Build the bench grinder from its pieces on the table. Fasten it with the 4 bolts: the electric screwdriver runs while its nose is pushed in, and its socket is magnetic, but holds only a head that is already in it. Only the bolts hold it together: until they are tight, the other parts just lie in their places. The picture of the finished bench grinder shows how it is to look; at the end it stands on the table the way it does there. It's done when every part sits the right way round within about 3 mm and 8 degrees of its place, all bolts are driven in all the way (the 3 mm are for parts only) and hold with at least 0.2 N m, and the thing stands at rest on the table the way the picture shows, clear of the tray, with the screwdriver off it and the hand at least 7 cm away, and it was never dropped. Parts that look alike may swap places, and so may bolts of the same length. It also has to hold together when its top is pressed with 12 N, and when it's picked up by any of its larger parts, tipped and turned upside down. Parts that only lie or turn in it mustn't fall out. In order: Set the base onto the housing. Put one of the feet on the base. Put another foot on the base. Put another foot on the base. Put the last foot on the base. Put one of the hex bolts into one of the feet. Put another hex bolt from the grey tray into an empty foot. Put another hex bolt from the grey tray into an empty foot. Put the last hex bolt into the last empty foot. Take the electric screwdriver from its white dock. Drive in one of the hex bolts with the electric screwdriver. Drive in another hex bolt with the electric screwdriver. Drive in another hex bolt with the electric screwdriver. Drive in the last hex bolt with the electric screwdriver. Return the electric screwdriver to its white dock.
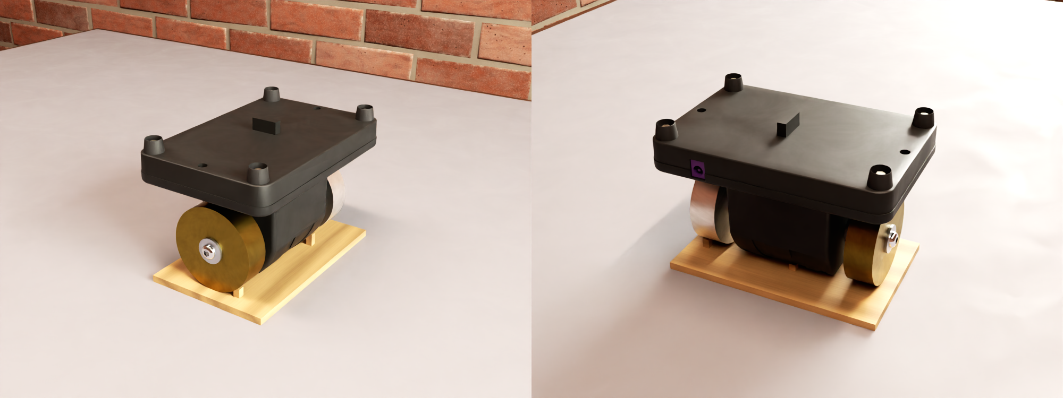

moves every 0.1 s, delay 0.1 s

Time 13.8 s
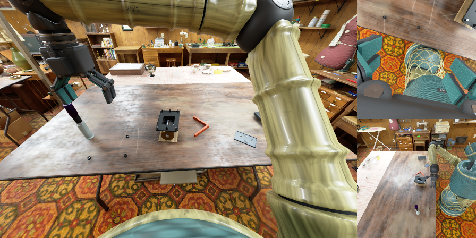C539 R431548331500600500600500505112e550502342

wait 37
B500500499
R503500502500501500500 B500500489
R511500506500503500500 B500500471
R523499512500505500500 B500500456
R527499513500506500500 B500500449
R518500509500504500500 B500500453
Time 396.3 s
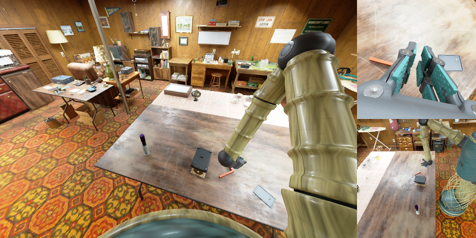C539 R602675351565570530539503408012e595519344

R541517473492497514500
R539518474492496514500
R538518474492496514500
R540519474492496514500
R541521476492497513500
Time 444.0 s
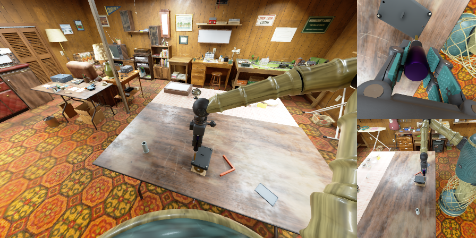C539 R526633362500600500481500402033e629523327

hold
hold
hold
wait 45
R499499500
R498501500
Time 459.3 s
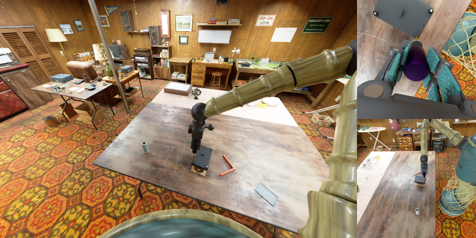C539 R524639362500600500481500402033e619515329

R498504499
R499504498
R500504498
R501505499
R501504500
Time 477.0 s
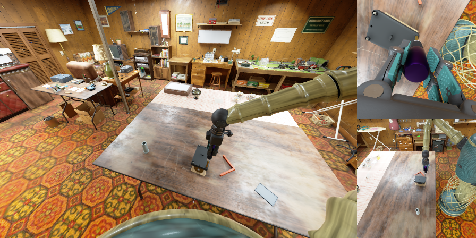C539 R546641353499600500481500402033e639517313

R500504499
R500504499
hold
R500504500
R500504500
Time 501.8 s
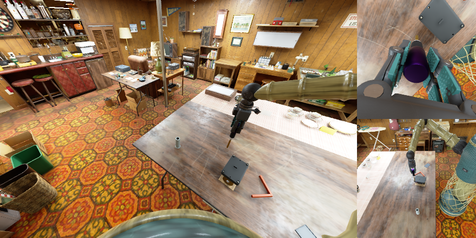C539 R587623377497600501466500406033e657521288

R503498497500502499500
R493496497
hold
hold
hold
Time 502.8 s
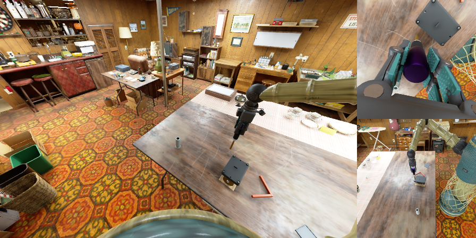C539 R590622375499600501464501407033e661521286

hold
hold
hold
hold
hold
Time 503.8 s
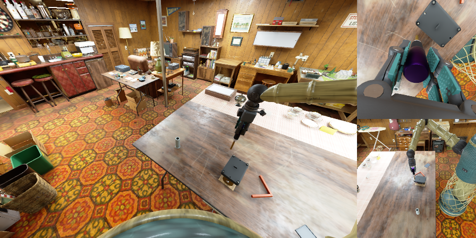C539 R590622375498600501464500407033e660521286

R504503498500502499500
R510509495500506499500
R519518493499510499500
R524524493499511499500
R519523496499509499500
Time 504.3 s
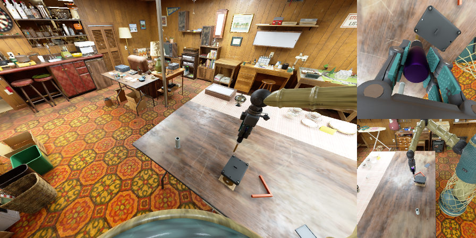C539 R597629373499600500455500411033e664525283

R509515498499505499500
R501505499
R496498499
hold
hold
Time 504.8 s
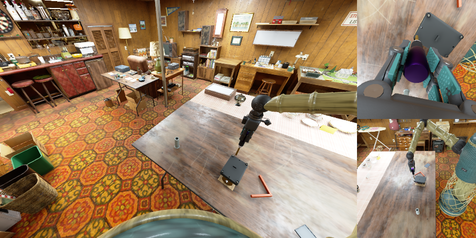C539 R599635372500600500449500414033e662527283

hold
hold
hold
hold
hold
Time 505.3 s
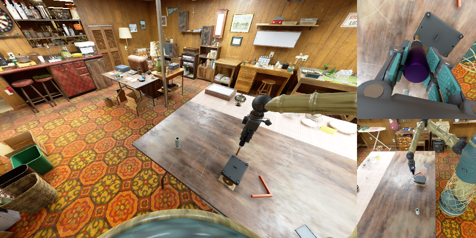C539 R600635372500600500449500414033e663528283

hold
hold
hold
hold
hold
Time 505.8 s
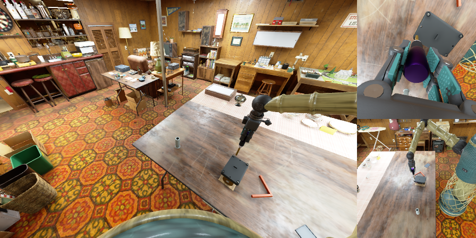C539 R601635372500600500449500414033e664527283

hold
hold
hold
hold
hold
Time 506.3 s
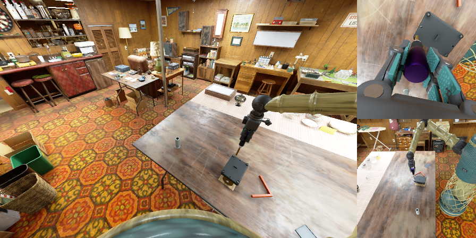C539 R601635372500600500449500414033e664527283

hold
hold
hold
hold
hold
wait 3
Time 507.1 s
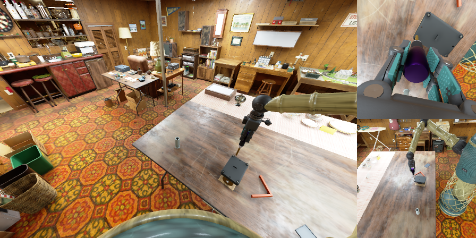C539 R601635372500600500449500414033e664527283

hold
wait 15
R497500501501500501500
R495502502
R495503502501500501500
R496502502501500501500
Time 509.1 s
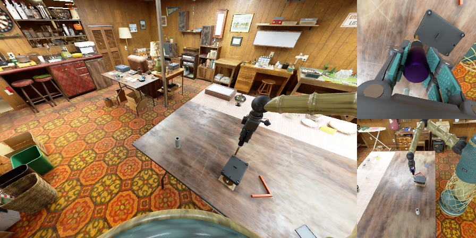C539 R599636373499600501449500414033e664528284

R498501500
R499501499
hold
R499499500
hold
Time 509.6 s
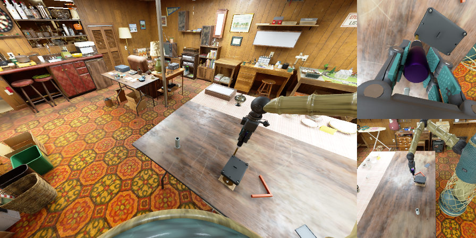C539 R599637373498600501449500414033e664528284

hold
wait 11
R499500500
R499502500
R499504500
R499504500
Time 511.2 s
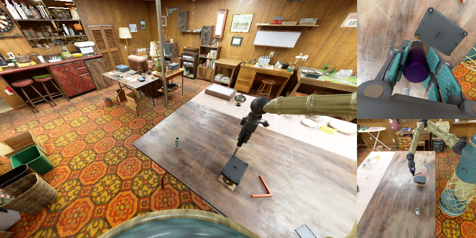C539 R599638373498600501449500414033e664529285

R499504500
R499504500
hold
R500503500
hold
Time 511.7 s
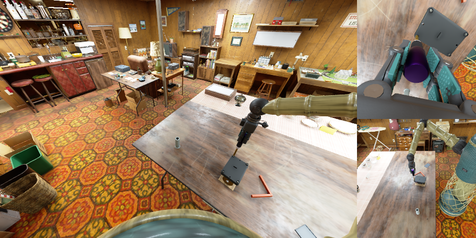C539 R599639373499600501449500414033e664529286

R500504500
hold
R499504500
hold
hold
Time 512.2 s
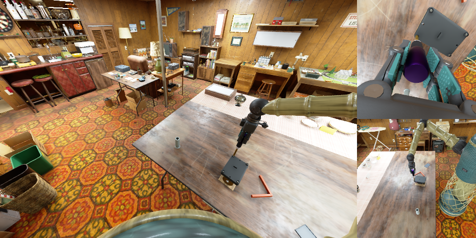C539 R599640373499600501449500414033e664529286

R500504500
hold
R500504500
R500505500
hold
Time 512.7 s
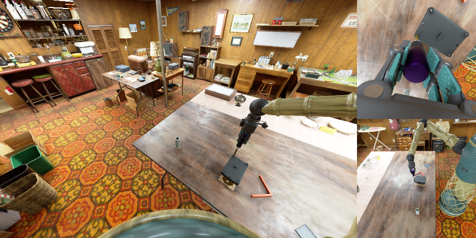C539 R599640374499600501449500414033e664529286

hold
hold
hold
hold
R499505500
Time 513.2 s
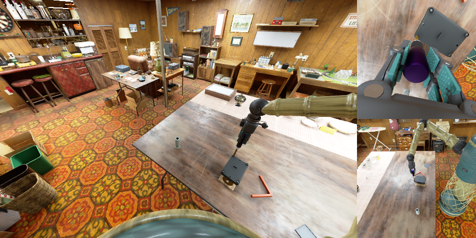C539 R599640374498600501449500414033e664529286

hold
hold
hold
hold
hold
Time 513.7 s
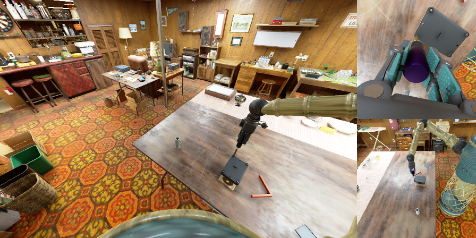C539 R599641374499600501449500414033e663529287

hold
hold
R500505500
hold
hold
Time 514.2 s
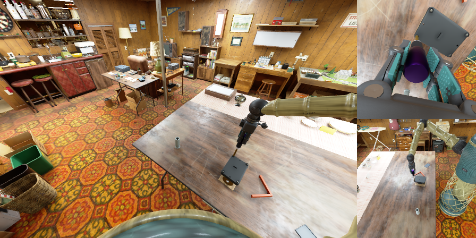C539 R599641374499600501449500414033e663529287

hold
hold
hold
hold
R500505500
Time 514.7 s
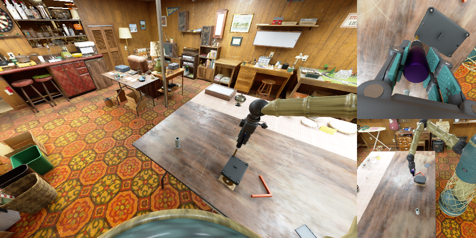C539 R599641374499600501449500414033e663529287

hold
hold
hold
hold
hold
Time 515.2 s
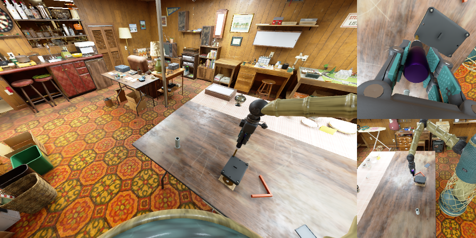C539 R599641374499600501449500414033e663529287

hold
R500505500
hold
hold
hold
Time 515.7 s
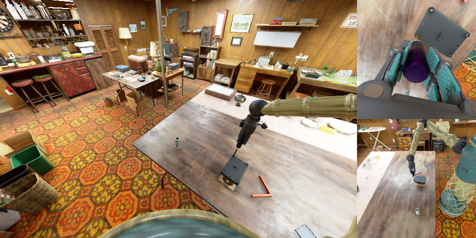C539 R599641374499600501449500414033e663529287

hold
hold
hold
hold
hold
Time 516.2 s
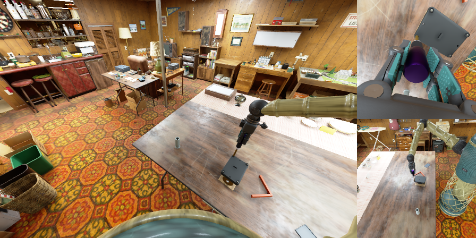C539 R599641374499600501449500414033e663529287

hold
Re497495502
hold
hold
hold
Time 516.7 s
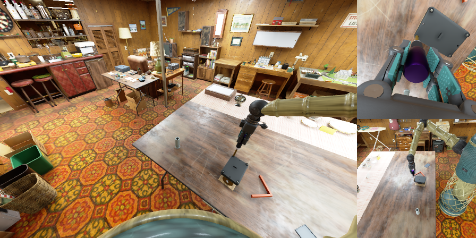C539 R599642374499600501449500414033e663528287

hold
hold
hold
hold
hold
hold
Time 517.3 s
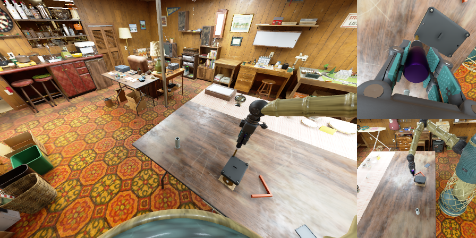C539 R599642374498600501449500414033e662528287

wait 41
R500502500
R499496500
R495490502
R485485507
R471481513
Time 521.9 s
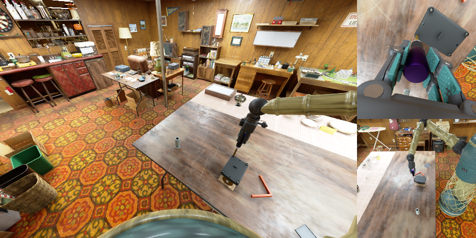C539 R596638375498600501449500414033e660525288

R459487517
R451492519
R448496520
R449496521
R449496522500500500500
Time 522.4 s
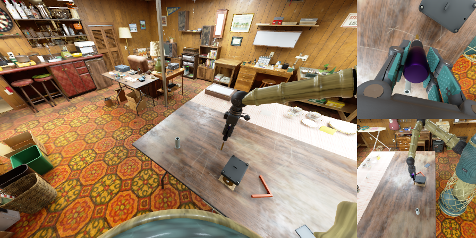C539 R572634385499600501449500414033e643516308

R449495522
R450496521
R451497520
R453498520
R453499521
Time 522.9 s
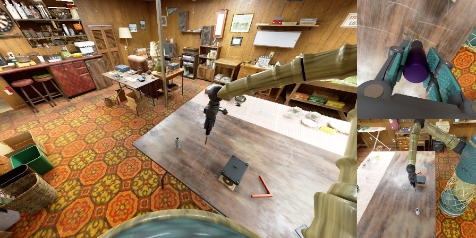C539 R545633397499600500449500414033e621513327

R452499522500500500500
R450498521
R450498520e455501524
R450499520
R449501521
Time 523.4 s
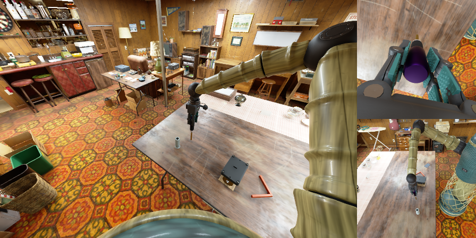C539 R518633409500600500449499414033e597515342

R452503521
R458504518
R468504514
R480504508501500500500
R490503504
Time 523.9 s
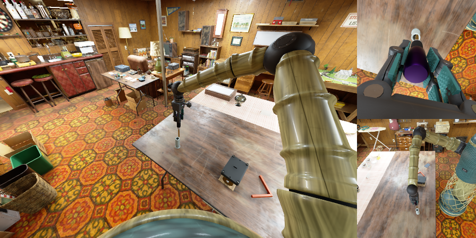C539 R498636417500600500449500414033e579521350

R497501502
hold
hold
hold
hold
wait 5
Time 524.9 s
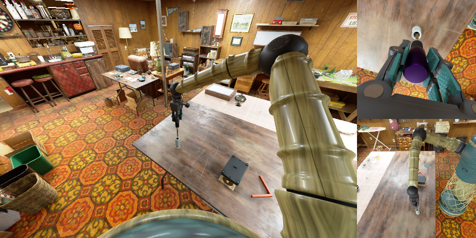C539 R497637418500600500449500414033e578521351

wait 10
R500499499
R501501499
R501504499501500501500
R501510499501500502500
R501516499
R501521500501500501500
R500524500
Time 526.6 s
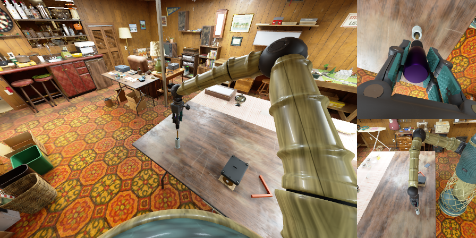C539 R497643418498600501449500414033e579525352

R500524499
R500525499
R500525499
R499524500
R499524499
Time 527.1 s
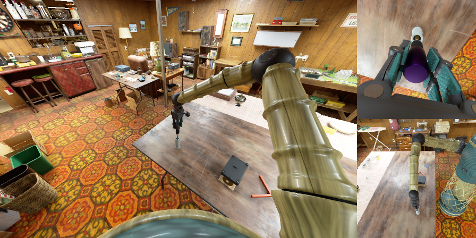C539 R497657418497600502449500414033e577533356

R500520499
R500513500
R500506500
hold
hold
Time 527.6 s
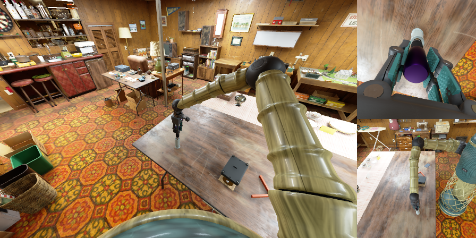C539 R497665418497600502449500414033e576537358

hold
hold
Re516518502
hold
R501500500
hold
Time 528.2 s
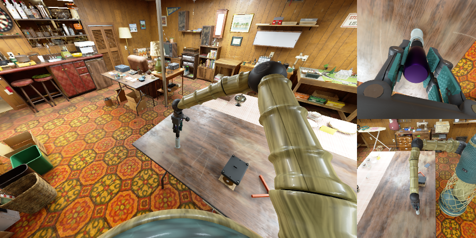C539 R498665418498600502449500414033e580540358

hold
hold
hold
hold
hold
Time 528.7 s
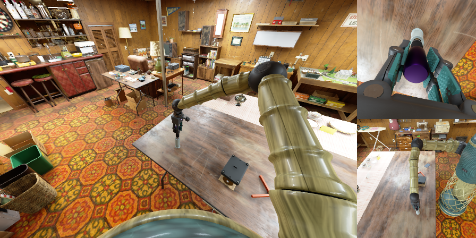C539 R497665418497600502449500414033e580540358

hold
hold
R500501500
R500503500
R500504499
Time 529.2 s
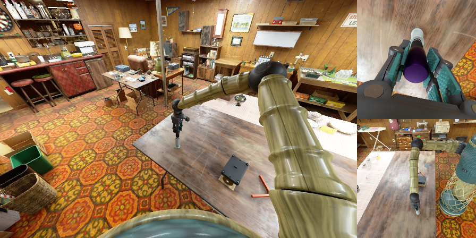C539 R497665418497600502449500414033e580541358

R500503499
R500503499
R500503500
R500503500
R500503500
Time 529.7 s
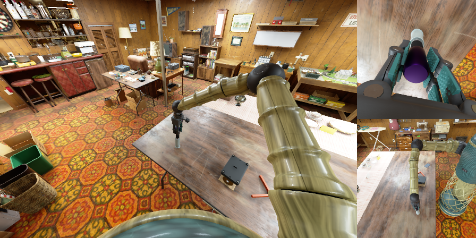C539 R497668418497600502449500414033e580543359

R500498500
hold
hold
hold
hold
R500499500500500500517
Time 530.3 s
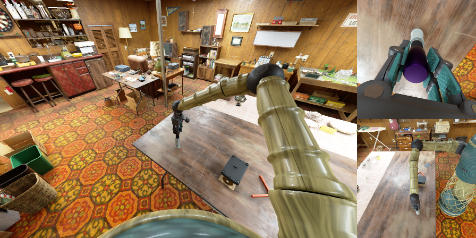C539 R497668418497600502449500414033e580543359

hold
hold
R499500499
hold
hold
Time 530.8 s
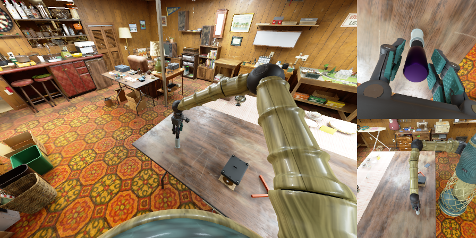C539 R497668418497600502449500414050e580543359

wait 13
R500499500
R500495500
R500489500
R500481500
R499474500
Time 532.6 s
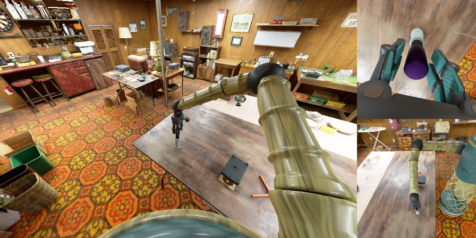C539 R497666418497600502449500414050e580541358

R499470499
R499471499
R500479499
R500487500
R500495500
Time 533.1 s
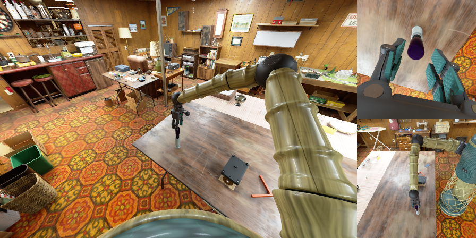C539 R497651418497600502449500414050e583533355

hold
hold
hold
hold
hold
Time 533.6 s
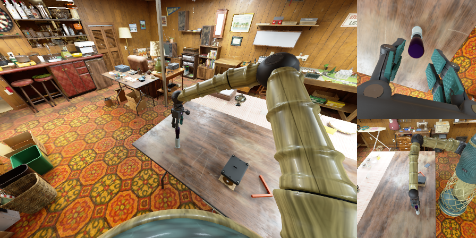C539 R497650418497600502449500414050e583533355

hold
hold
hold
hold
hold
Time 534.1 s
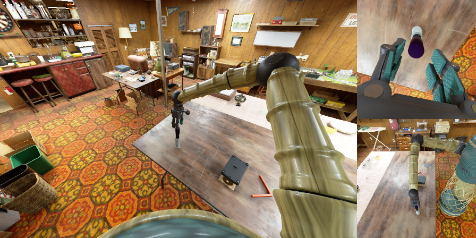C539 R497650418497600502449500414050e583533355

done
